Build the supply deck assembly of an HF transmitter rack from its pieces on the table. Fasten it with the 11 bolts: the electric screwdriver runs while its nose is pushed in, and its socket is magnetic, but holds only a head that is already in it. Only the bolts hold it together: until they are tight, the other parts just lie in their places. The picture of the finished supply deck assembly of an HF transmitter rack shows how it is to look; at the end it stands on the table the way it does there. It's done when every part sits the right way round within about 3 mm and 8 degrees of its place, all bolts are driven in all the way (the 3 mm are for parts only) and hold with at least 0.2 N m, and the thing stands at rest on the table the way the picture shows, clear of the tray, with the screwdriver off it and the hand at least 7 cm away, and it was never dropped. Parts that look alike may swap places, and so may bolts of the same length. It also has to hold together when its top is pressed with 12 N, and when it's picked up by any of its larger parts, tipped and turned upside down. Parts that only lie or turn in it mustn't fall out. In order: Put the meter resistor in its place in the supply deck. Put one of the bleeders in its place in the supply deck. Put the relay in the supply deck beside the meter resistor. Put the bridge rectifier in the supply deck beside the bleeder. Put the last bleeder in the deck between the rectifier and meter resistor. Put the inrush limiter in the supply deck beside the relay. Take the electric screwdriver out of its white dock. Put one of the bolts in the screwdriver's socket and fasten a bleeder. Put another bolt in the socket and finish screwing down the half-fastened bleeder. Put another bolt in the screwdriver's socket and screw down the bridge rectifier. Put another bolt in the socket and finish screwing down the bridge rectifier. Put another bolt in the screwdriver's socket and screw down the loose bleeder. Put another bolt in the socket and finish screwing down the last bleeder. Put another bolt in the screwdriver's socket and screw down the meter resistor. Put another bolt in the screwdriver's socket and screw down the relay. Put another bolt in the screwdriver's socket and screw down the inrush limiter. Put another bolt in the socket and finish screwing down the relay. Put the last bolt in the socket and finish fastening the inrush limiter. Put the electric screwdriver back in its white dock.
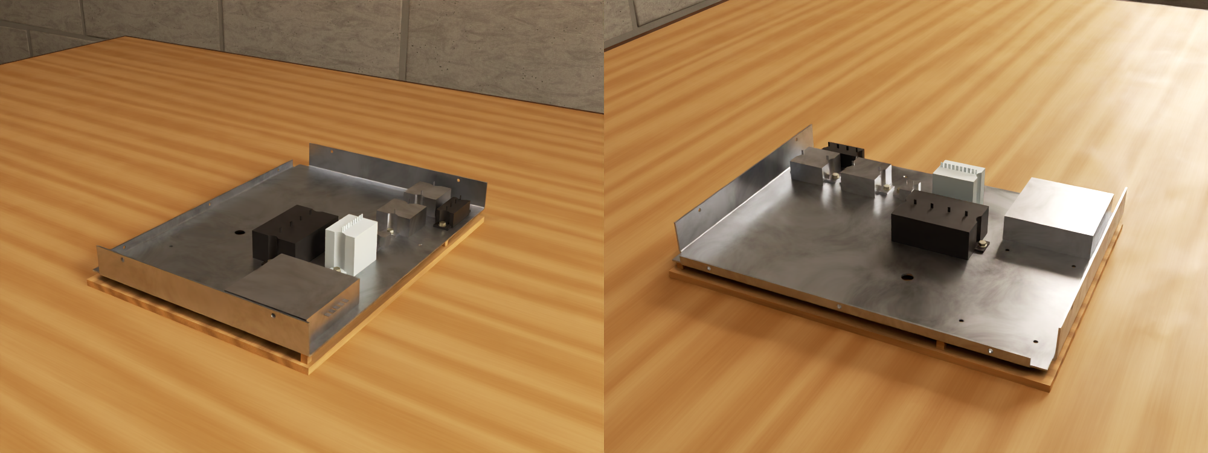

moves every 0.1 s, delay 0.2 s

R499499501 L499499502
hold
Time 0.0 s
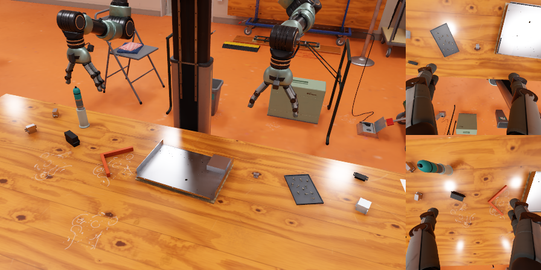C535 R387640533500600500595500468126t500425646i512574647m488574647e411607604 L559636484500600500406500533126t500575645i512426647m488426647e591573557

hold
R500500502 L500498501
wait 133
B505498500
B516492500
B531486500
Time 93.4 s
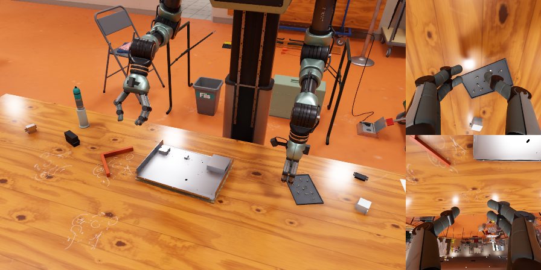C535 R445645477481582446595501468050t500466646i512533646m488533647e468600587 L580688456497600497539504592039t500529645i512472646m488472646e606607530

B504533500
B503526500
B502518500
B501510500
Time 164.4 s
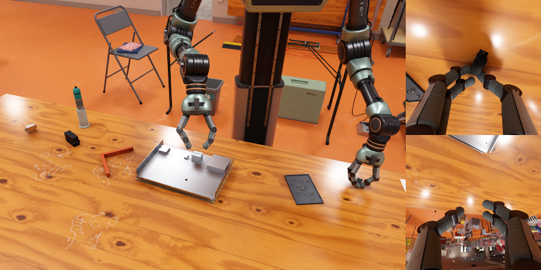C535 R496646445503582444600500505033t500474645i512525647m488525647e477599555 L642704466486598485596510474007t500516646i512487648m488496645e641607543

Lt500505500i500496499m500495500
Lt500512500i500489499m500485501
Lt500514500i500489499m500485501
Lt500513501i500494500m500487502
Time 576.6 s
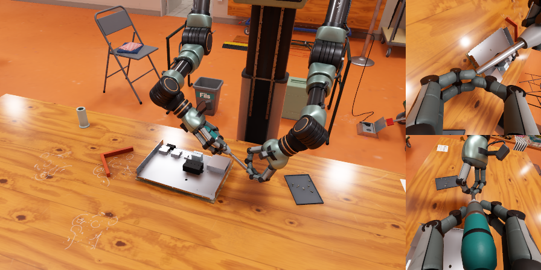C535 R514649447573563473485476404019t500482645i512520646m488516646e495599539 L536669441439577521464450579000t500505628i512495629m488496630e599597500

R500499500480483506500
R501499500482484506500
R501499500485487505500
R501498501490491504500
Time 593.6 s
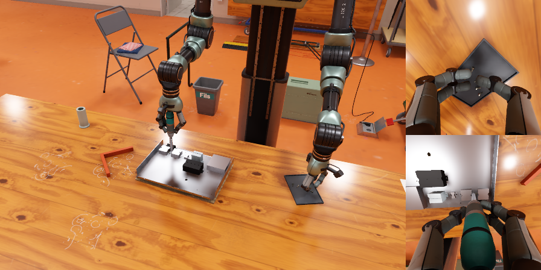C535 R471675508497600500407498537019t500482645i512520646m488516646e498608583 L597702459501600507426505433007t500512630i512489631m488489630e617607523

hold
R500500501
R500500501
R500500501
R501500501
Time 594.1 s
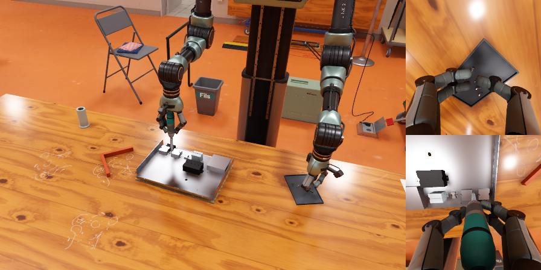C535 R471675508497600500407498537019t500482645i512520646m488516646e498608583 L597702459501600507426505433007t500512630i512489631m488489630e617607523

R501501501
hold
R500500501t500525488
R500500500
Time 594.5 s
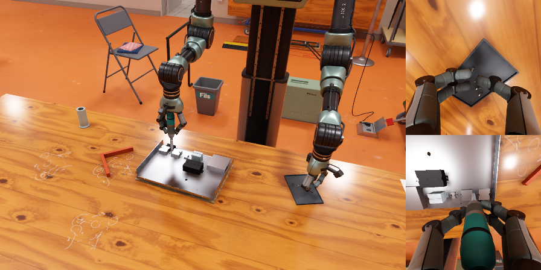C535 R471676508497600500407497537019t500482645i512520646m488516646e498608583 L597702459501600507426505433007t500512630i512489631m488489630e617607523

R500500500
hold
hold
hold
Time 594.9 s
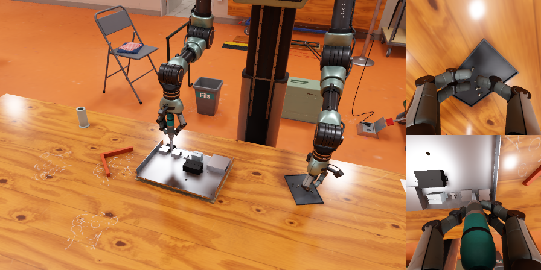C535 R471676508497600500407497537019t500482645i512520646m488516646e498608583 L597702459501600507426505433007t500512630i512489631m488489630e617607523

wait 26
R501500501
R501502502
R500504502
R500506502
hold
hold
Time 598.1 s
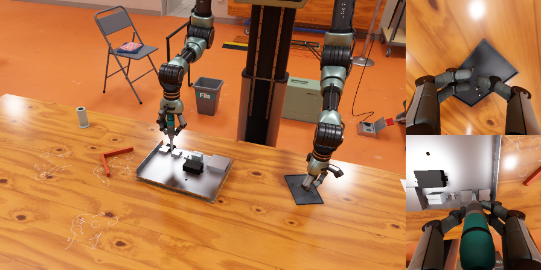C535 R471677508497600500407497537019t500482645i512520646m488516646e498608583 L597702459501600507426505433007t500512630i512489631m488489630e617607523

R500504502
Rm500484494
R500504502
R500504501
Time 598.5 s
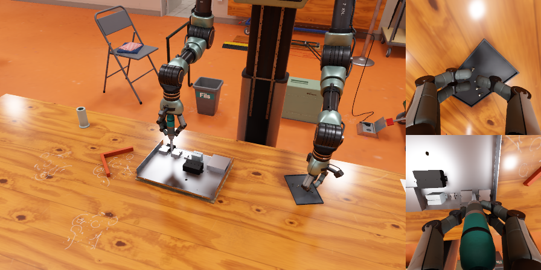C535 R471678508497600500407497537019t500482645i512520646m488516646e498608582 L597702459500600507426505433007t500512630i512489631m488489630e617607523

R501504501
R501504502
R501505503
R500504503
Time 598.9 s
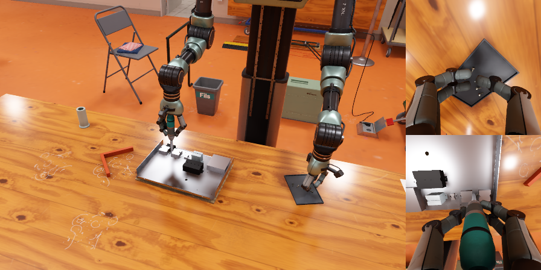C535 R471678508497600500407497537019t500482645i512520646m488516646e499608582 L597702459500600507426505433007t500512630i512489631m488489630e617607522

R500504503
R499505502
hold
R500504502
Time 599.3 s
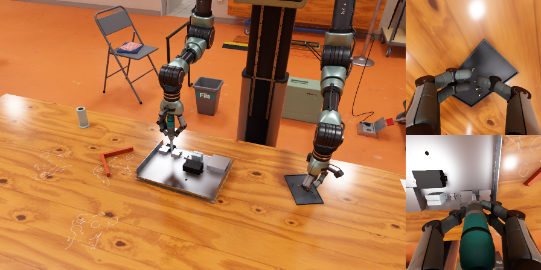C535 R471678508497600500407497537019t500482645i512520646m488516646e498608582 L597702459500600507426505433007t500512630i512489631m488489630e617607522

R501504502
R501505502
hold
hold
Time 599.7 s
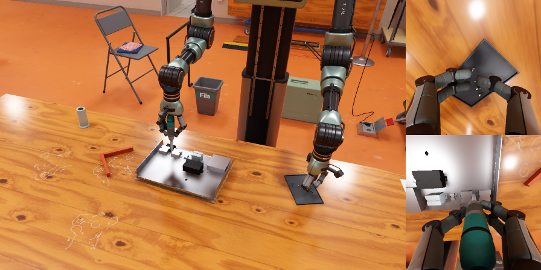C535 R471678508497600500407497537019t500482645i512520646m488516646e499608582 L597702459500600507426505433007t500512630i512489631m488489630e617607522

hold
hold
hold
hold
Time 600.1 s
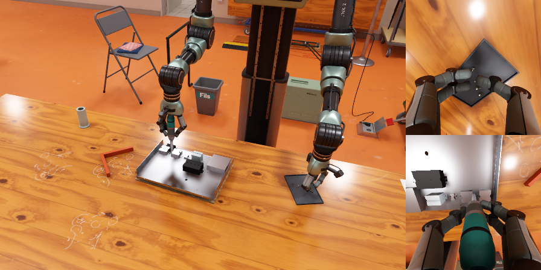C535 R471678508497600500407497537019t500482645i512520646m488516646e499608582 L597702459500600507426505433007t500512630i512489631m488489630e617607522

hold
hold
R500504502
hold
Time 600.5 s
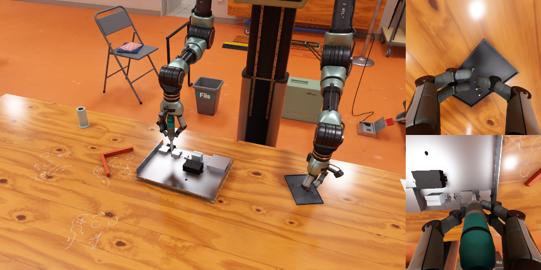C535 R471679508497600500407497537019t500482645i512520646m488516646e499608582 L597702459500600507426505433007t500512630i512489631m488489630e617607522

R500504502
R500505502
hold
hold
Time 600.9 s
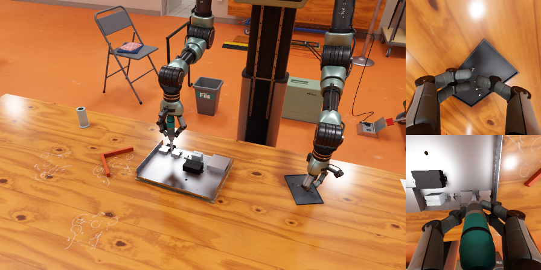C535 R471679508497600500407497536019t500482645i512520646m488516646e498608582 L597702459500600507426505433007t500512630i512489631m488489630e617607522

hold
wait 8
R501502503
R501499503
R500497502
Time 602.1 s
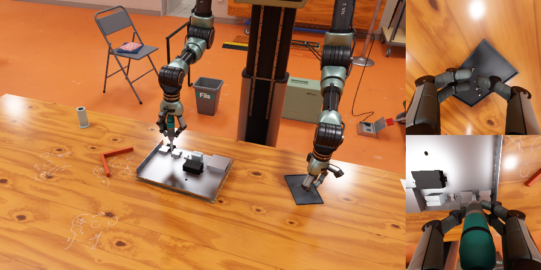C535 R471679508497600500407497537019t500482645i512520646m488516646e499608582 L597702459500600507426505433007t500512630i512489631m488489630e617607522

R500496502
R500495502
R500493501
R501493501
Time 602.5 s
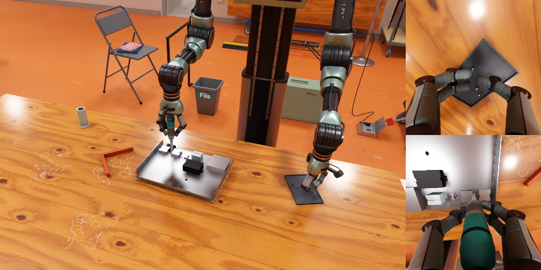C535 R471677508497600500407497537019t500482645i512520646m488516646e498608583 L597702459501600507426505433007t500512630i512489631m488489630e617607523

R501496501
hold
hold
hold
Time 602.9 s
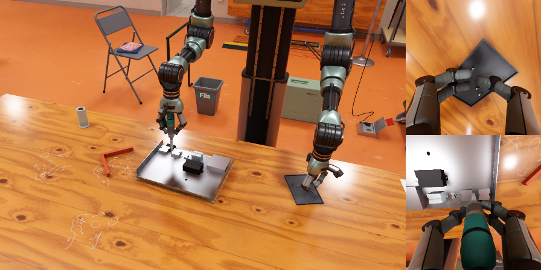C535 R471676508497600500407497537019t500482645i512520646m488516646e498608583 L597702459501600507426505433007t500512630i512489631m488489630e617607523

hold
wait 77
R501495501 L501501501
R501485501 L501505503503501500500
R501477501 L501509505505502500500
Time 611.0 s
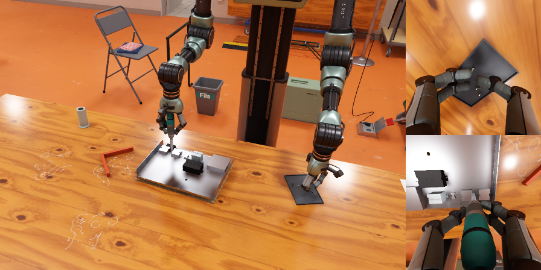C535 R471675508497600500407497537019t500482645i512520646m488516646e498608583 L597702459501600507426505433007t500512630i512489631m488489630e617607523

R500473501 L501511505504502500500
R500476500 L501510504503502500500
R500483500 L500507502
R501490501 L500504501
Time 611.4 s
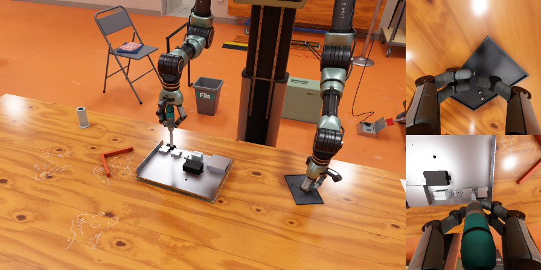C535 R471666508497600500407497537019t500482645i512520646m488516646e498608584 L597707461501599514424510436007t500512630i512489631m488489630e615606518

hold
R501498501
L501500502
hold
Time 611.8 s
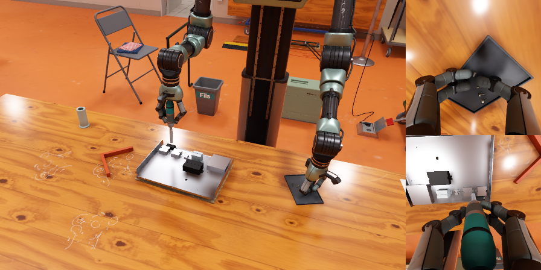C535 R471664508497600500407497537019t500482645i512520646m488516646e498608584 L597708461501599514424510436006t500512629i512489631m488489630e614606516

Li500499500
hold
hold
L501500502t500501501
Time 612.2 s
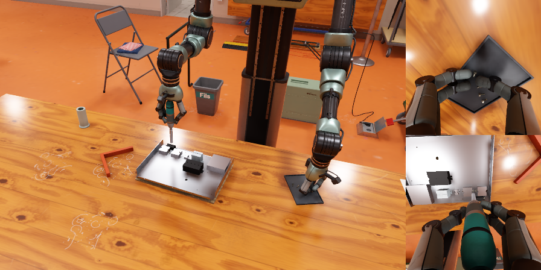C535 R471664508497600500407497537019t500482645i512520646m488516646e498608584 L597708461501599514424510436006t500512629i512489630m488489630e614606517

Li500499501
hold
Lt500496501i500504501m500505501
hold
L501500502t500495500i500505500m500505500
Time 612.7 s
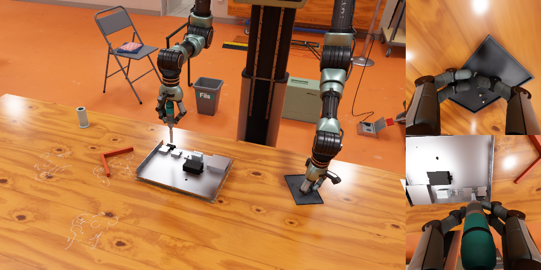C535 R471664508497600500407498537019t500482645i512520646m488516646e498608584 L597708461501599514424510436006t500512629i512489630m488489630e614606517

Lt500496500i500505500m500504500
Lt500499499i500501499m500502499
L500499500t500498498i500502499m500503498
Lt500496497i500504498m500505497
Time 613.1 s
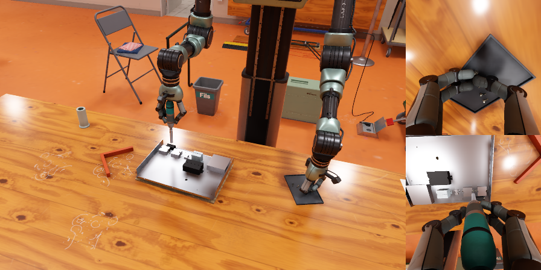C535 R471664508497600500407498537019t500482645i512520646m488516646e498608584 L597708461501599514424510436000t500507629i512494630m488494631e615606517

Lm500504498
Lt500498499i500502499m500502499
Lt500499500i500501500m500501500
hold
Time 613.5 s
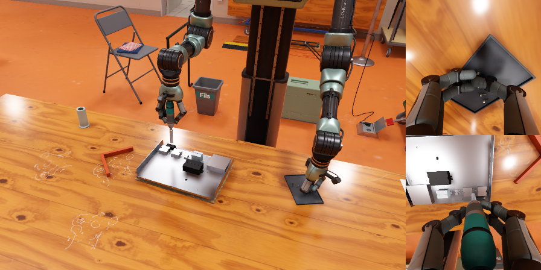C535 R471664508497600500407497537019t500482645i512520646m488516646e498608584 L597708461501599514424510436000t500505628i512496629m488497629e615606517

hold
Lm500502499
hold
hold
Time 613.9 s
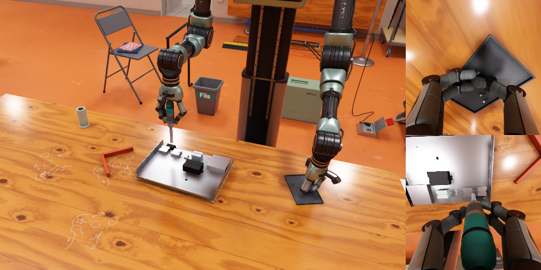C535 R471664508497600500407497537019t500482645i512520646m488516646e498608584 L597708461501599514424510436000t500505628i512496630m488497630e615606517

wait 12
Lt500501500i500499500m500500499
Lt500504501i500495500m500496500
Lt500507501i500493501m500492501
Li500493501
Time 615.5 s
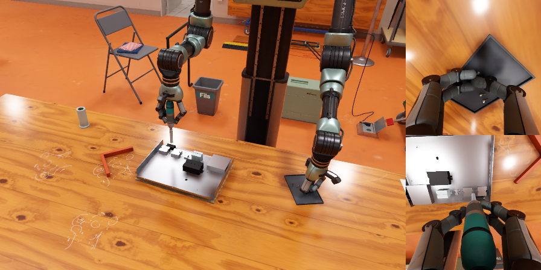C535 R471664508497600500407497537019t500482645i512520646m488516646e498608584 L597708461501599514424510436000t500506628i512496630m488496630e615606517

hold
hold
hold
hold
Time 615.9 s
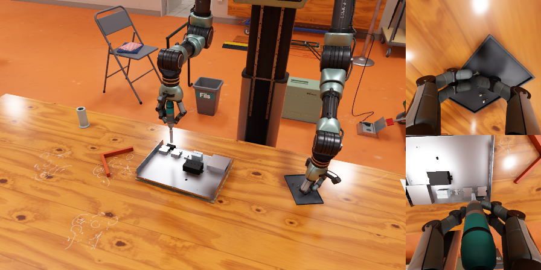C535 R471664508497600500407497537019t500482645i512520646m488516646e498608584 L597708461501599514424510436006t500512629i512489631m488489631e615606517

Li500498500
L500498501
L500495501
L501491501i500500501
L501486501i500501500
L500483501
L500488501
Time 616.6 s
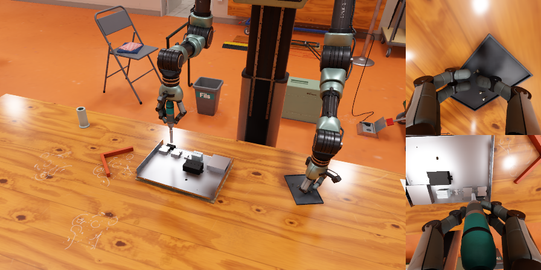C535 R471664508497600500407497537019t500482645i512520646m488516646e498608584 L597705461501599514424510436007t500512629i512488631m488489631e616607519

hold
L501499501
hold
hold
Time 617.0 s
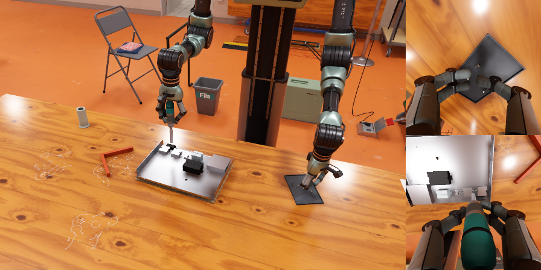C535 R471664508497600500407497537019t500482645i512520646m488516646e498608584 L597702461501599514424510436007t500512629i512488631m488489631e616607521

hold
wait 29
L500498501500505501500
L501496501499512502500
L502494502499520503500
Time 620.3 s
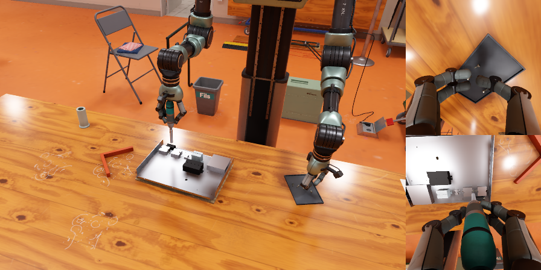C535 R471664508497600500407497537019t500482645i512520646m488516646e498608584 L597701461501599514424510436007t500512629i512488631m488489631e616607521

L503493502498527503500
L503492502498531504500
L503492503498533504500
L503492502498533504500
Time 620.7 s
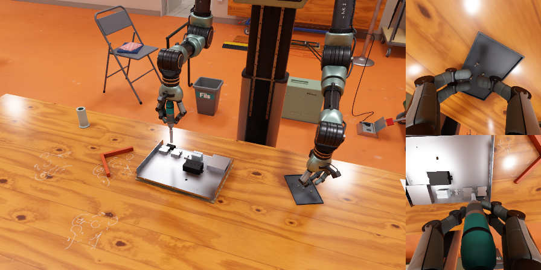C535 R471664508497600500407497537019t500482645i512520646m488516646e498608584 L598699462501599512407505465007t500512629i512488631m488489631e618608524

L503493502498533503500
L503492502498534503500
L503492502498534503500
L503492502498533502500
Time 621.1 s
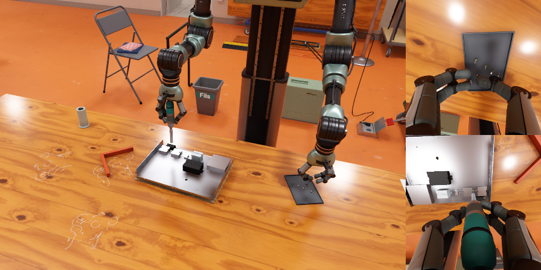C535 R471664508497600500407497537019t500482645i512520646m488516646e498608584 L599696462501600509401500513007t500512629i512488631m488489631e620608528

L503492502498533502500
L503493503498534502500
L503493502498534502500
L503492501498534501500
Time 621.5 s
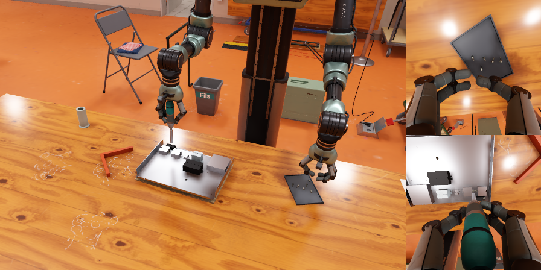C535 R471664508497600500407497537019t500482645i512520646m488516646e497608584 L600693462501600506419497559007t500512629i512488631m488489631e622608531

L503492502498534501500
L503493502498533501500
L503493502498531501500
L503494502499526500500
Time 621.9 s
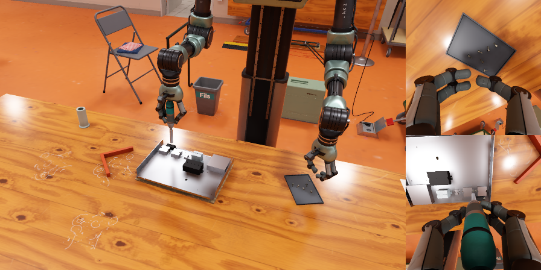C535 R471664508497600500407497537019t500482645i512520646m488516646e497608584 L601690463501600502458498591007t500512629i512488631m488489631e624608534

L502496502499519500500
L501497501499511500500
L500498501500504500500
L500499501
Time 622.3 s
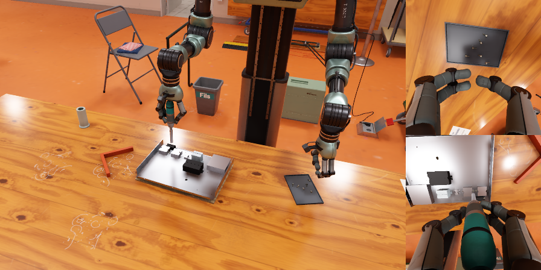C535 R471664508497600500407497537019t500482645i512520646m488516646e497608584 L602688463501600500491500600007t500512629i512488631m488489631e625608536

hold
hold
hold
hold
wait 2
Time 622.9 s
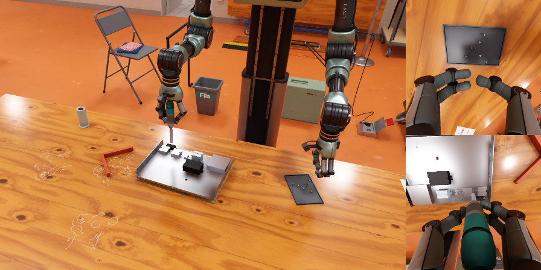C535 R471664508497600500407497537019t500482645i512520646m488516646e497608584 L602688463501600501492499600007t500512629i512488631m488489631e625608536

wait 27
L500500501500502500500
L499502501500507500500
L498505501500514500500
L497509502500521500500
L496511502500527501500
L495512502500530501500
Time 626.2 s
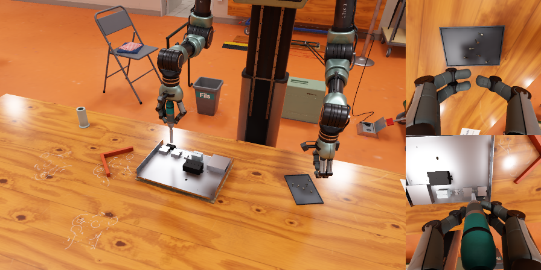C535 R471664508497600500407497537019t500482645i512520646m488516646e497608584 L601690463501600501507499600007t500512629i512488631m488489631e624608535

L495512502499531500500
L495513502499532500500
L495513502500532500500
L495511502500530500500
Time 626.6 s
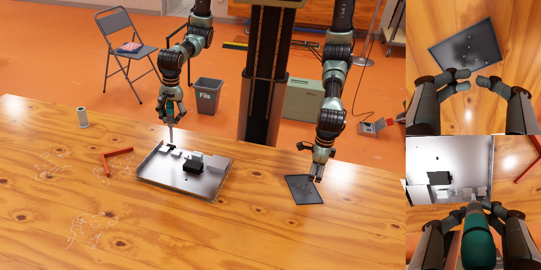C535 R471664508497600500407497537019t500482645i512520646m488516646e497608584 L599696464501600500549499587007t500512629i512488631m488489631e621608534

L496510502500527500500
L497508502500521500500
L498505501500514500500
L499502501500507501500
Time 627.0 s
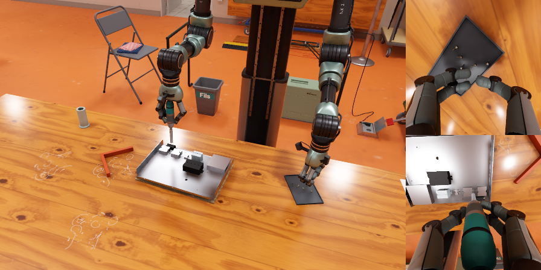C535 R471664508497600500407497537019t500482645i512520646m488516646e497608584 L597700464501600500578499562007t500512629i512488631m488489631e619608533

hold
hold
hold
hold
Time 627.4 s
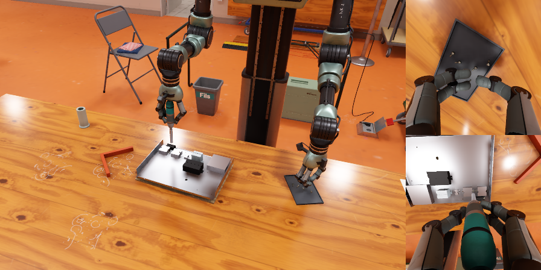C535 R471664508497600500407497537019t500482645i512520646m488516646e497608584 L596702464500600501586499551007t500512629i512488631m488489631e618608532

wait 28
L500500501
L500508501
L501515500499501500500
L501514500
L501509501
